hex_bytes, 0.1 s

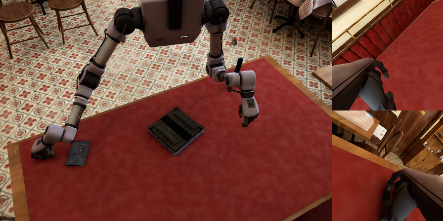R -632 1204 677, 0 100 -1, -100 0 -5, 14, tips 15 26 108, 23 67 110, 5 44 74, -11 40 66, -27 37 60. L 385 1043 792, 0 100 0, -18 0 98, 20, tips 15 -22 109, 23 -70 109, 5 -43 74, -11 -40 66, -27 -37 59. Base. Camera 1205, 0 77 64, 100 0 0

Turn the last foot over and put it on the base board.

80480380C800800800E737FF8208007F97DF800800800800800800800800800800800800800800800800CA9800800800800800800800800800800800800800800800800800800
